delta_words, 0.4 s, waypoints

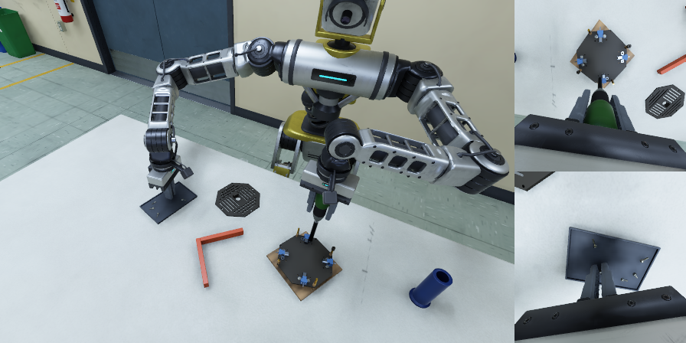R -251 638 573, -4 100 1, -26 0 -97, 6. L 169 501 408, -1 100 -1, -88 0 48, 36. Base. Camera 658, 3 68 73, 100 -4 0

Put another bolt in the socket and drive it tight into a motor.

R down 3 open 3 L right 0 tipaway 0 close 10 B500500500
